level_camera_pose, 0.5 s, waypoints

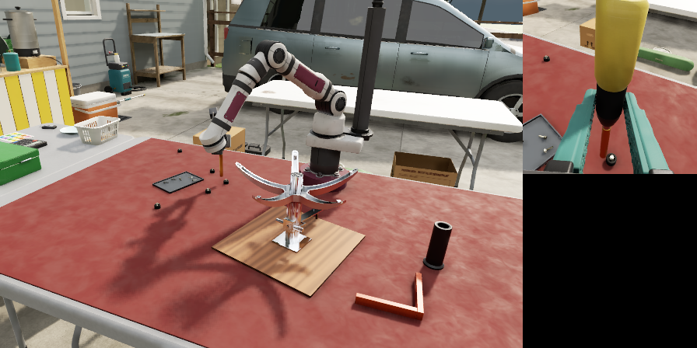R -123 402 1175, -1 34 94, 100 -1 2, 29. Camera 557, 1 40 92, 100 -3 0
R469601544499534594600499502029

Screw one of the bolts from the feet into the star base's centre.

R469601544499533594600499501000
